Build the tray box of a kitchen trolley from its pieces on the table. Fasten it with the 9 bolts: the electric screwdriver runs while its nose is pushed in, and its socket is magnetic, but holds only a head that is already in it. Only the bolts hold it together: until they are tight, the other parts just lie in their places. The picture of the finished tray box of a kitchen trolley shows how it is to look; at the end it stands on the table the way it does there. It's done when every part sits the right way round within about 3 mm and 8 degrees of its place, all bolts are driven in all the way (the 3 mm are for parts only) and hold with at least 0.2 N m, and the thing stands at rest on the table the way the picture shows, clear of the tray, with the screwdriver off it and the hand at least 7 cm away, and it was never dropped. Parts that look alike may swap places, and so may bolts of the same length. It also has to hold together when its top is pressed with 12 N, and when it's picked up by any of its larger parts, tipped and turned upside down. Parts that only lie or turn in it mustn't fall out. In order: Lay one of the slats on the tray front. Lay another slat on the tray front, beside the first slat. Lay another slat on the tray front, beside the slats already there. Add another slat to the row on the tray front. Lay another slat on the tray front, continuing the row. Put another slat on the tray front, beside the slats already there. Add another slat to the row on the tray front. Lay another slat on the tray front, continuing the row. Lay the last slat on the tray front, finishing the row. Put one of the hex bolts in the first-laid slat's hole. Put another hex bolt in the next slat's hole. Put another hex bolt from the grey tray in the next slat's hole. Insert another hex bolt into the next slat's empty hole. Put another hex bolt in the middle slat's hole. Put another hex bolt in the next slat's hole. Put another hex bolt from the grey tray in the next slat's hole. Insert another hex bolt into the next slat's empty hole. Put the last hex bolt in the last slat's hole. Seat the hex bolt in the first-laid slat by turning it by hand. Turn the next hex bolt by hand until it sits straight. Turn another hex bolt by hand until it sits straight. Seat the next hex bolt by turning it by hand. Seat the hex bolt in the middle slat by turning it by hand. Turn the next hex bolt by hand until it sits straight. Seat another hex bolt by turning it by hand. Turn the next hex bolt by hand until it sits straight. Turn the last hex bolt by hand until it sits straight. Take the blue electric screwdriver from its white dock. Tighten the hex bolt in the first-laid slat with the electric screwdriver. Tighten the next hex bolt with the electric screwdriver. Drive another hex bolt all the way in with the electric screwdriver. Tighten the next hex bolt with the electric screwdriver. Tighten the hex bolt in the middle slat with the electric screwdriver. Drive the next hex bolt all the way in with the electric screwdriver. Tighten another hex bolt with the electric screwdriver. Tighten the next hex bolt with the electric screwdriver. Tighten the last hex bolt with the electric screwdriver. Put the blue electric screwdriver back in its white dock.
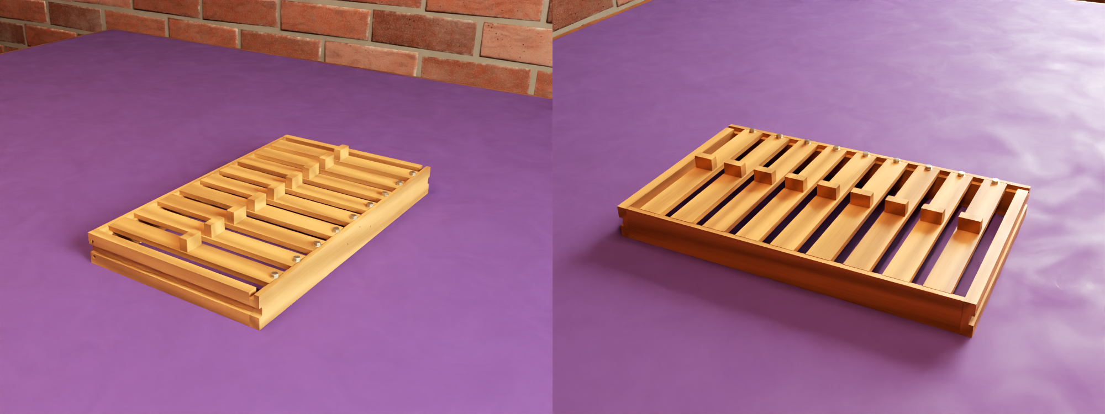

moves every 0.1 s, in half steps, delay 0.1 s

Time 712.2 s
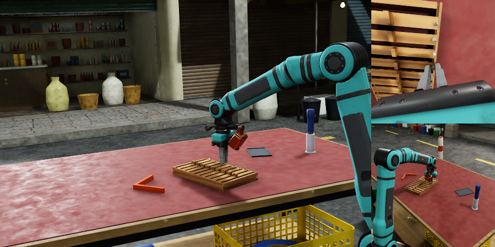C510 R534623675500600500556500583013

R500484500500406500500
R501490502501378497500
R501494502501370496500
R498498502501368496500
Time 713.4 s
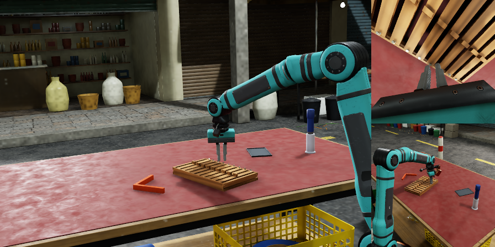C510 R532620677500600507400500497013

R495496505508378503500
R496496507507382504500
R496496507504384505500
R496498507503386505500
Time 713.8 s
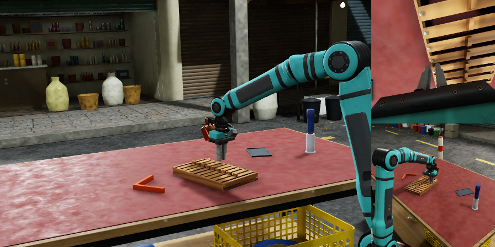C510 R531620678491599508430500429013

R497498505502386506500
R496498505502386508500
R498496505500384506500
R497498505497384507500
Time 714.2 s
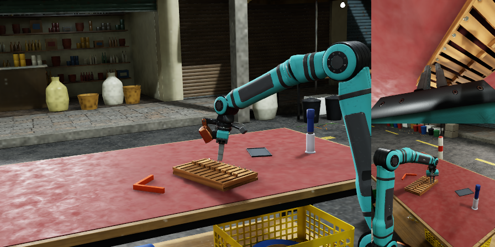C510 R530620679484599501493500400013

R496498506496382506500
R497498505495378505500
R496496505496374505500
R498498503495372504500
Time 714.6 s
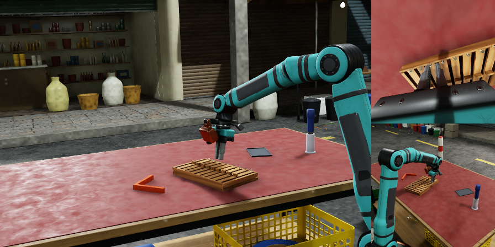C510 R529620681485598487563499422013

R499498501496370501500
R499498503496368501500
R500500500496368500500
R500502500498370498500
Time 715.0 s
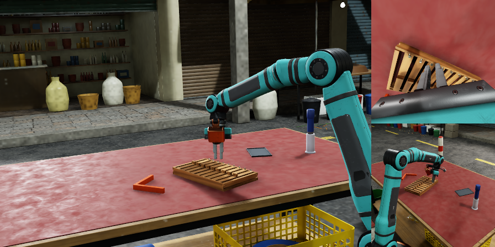C510 R529620681498597477600500492013

R500506500498406498500
R500510500500450498500
R502510501
R503508499500498500500
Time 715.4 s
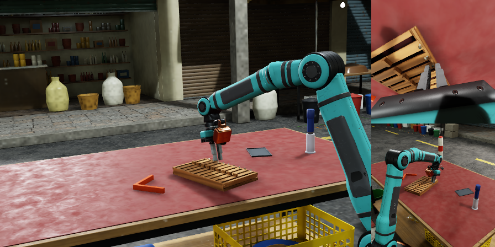C510 R528622681511597479590500543013

hold
R503500499500500500494
hold
R501498498500500500497
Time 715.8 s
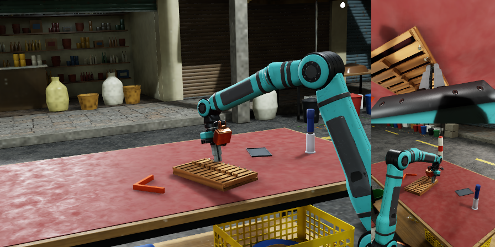C510 R529623681511597479590500544006

R501498498505498503500
R501496498511494505500
R501496498516492508500
R501496498518492509500
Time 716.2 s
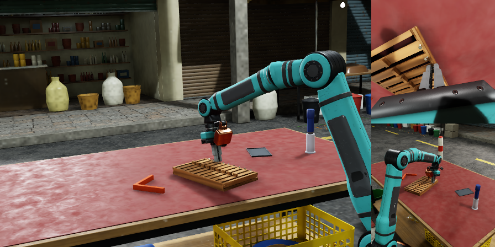C510 R529623681509598483589500546006

R504496497518492509500
R504496497518492509500
R504496497518492510500
R501496498516492512500
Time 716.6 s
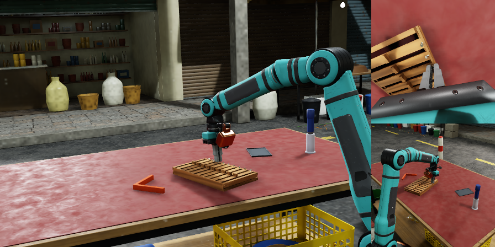C510 R529623681504600494587499550006

R501496498511494509500
hold
hold
hold
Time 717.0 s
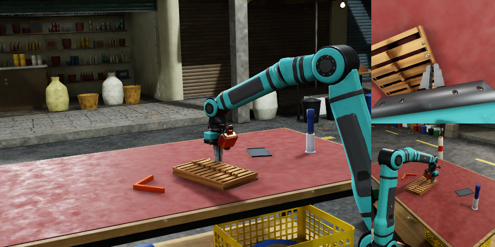C510 R529623681500600500585500553006

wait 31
R503498499
R504500498
hold
R501500498
R501502498
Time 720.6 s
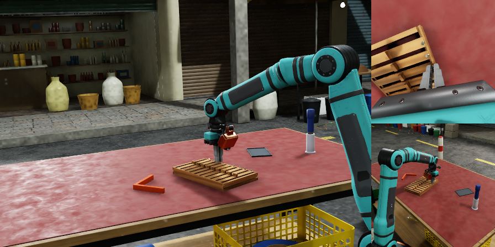C510 R529623681500600500585500553006

R501502498500516500500
R501502498502556501500
R501502498502598501500
R501502498500622500500
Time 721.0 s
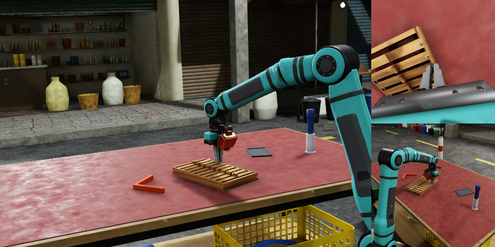C510 R529623681500600500590500543006

R501502498500628500500
R500502498500632500500
R500502498500634502500
R500502500501636502500
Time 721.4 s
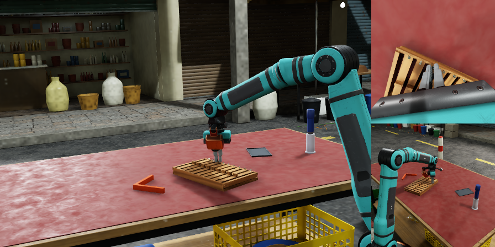C510 R528623681501600501595499468006

R500502500501634502500
R500502500500634500500
R502502501499636502500
R502502501499636502500
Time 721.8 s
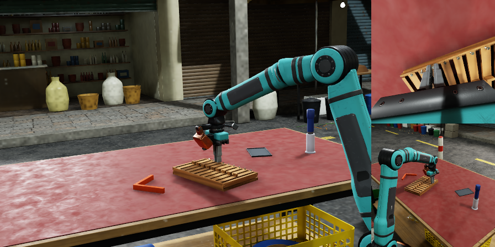C510 R528623681501600500540500408006

R502502500502636502500
R502502500502636500500
R502502500500636500500
R502502499500636500500
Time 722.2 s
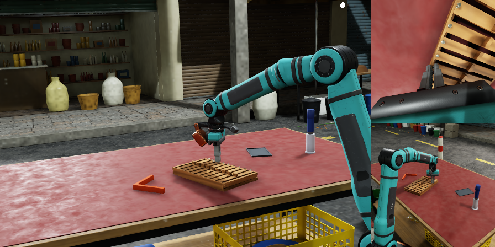C510 R528623681500600499458500409006

R504502499501634502500
R504502498502634501500
R504502497502636501500
R504502499500636500500
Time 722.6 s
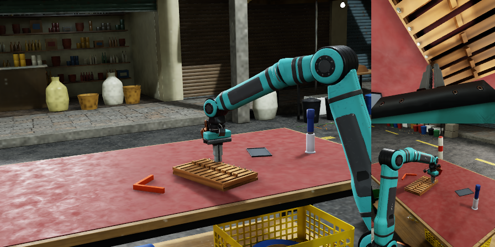C510 R528623682500600499405499470006

R504502498500636500500
R504502498500632500500
R503502497500630500500
R502502496498630501500
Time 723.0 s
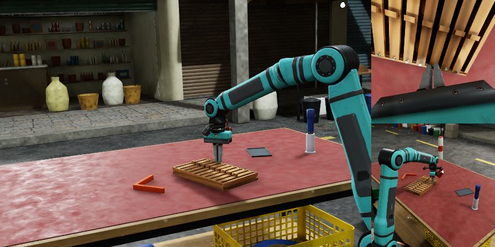C510 R529623682499600500414499551006

R503502497499630501500
R502502497499630502500
R502502496500628500500
R501502496500628500500
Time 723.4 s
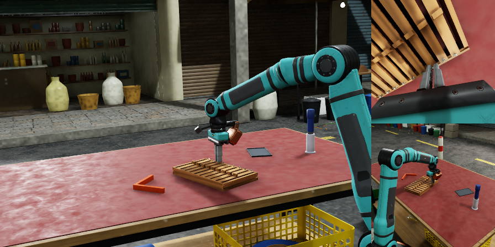C510 R529623681499600500477500597006

R502502496500628500500
R501502496500598500500
R501502497498554501508
R502502499498518501500
